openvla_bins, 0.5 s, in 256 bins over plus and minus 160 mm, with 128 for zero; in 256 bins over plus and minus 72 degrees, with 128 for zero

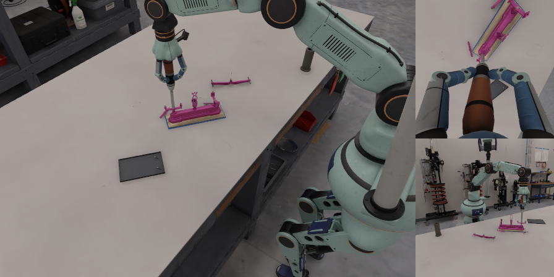R -127 -208 1063, 2 68 73, 38 68 -63, 22, tips 0 -25 144, 14 7 142, -14 7 142. Base. Camera 836, -1 -69 -73

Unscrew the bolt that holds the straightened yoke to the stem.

128 119 118 128 131 131 13 128 128 128 128 128 128 128 128 128 128 128 128
